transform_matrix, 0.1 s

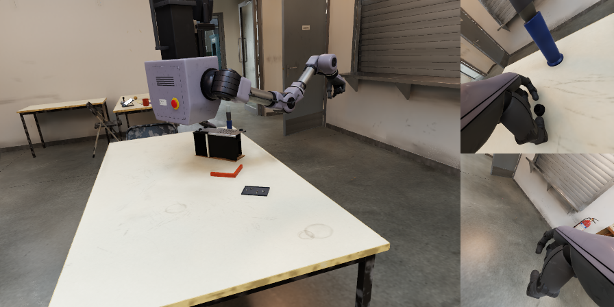R 729 -331 313, 0 1 -100, 100 -1 0, 20, tips 15 22 108, 23 71 109, 5 43 74, -11 40 66, -27 37 59. L 618 549 -2, 0 0 -100, -100 1 0, 19, tips 15 -23 108, 23 -70 109, 5 -44 74, -11 -40 66, -27 -38 59. Base. Camera -781 -1037 591, 67 67 -33, 69 -72 -7
right matrix: 0.012 1.000 0.004 0.729 1.000 -0.012 0.007 -0.331 0.007 0.004 -1.000 0.313; gripper: 0.020; thumb: 0.015 0.022 0.108; index: 0.023 0.071 0.109; middle: 0.005 0.043 0.074; ring: -0.011 0.040 0.066; little: -0.027 0.037 0.059
left matrix: -0.008 -1.000 -0.003 0.618 -1.000 0.008 0.003 0.549 -0.003 0.003 -1.000 -0.002; gripper: 0.019; thumb: 0.015 -0.023 0.108; index: 0.023 -0.070 0.109; middle: 0.005 -0.044 0.074; ring: -0.011 -0.040 0.066; little: -0.027 -0.038 0.059
base: 0.000 0.000 0.000

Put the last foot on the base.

right little: -0.027 0.037 0.060
left matrix: -0.008 -1.000 -0.004 0.617 -1.000 0.008 0.003 0.548 -0.003 0.004 -1.000 -0.002; thumb: 0.015 -0.023 0.109
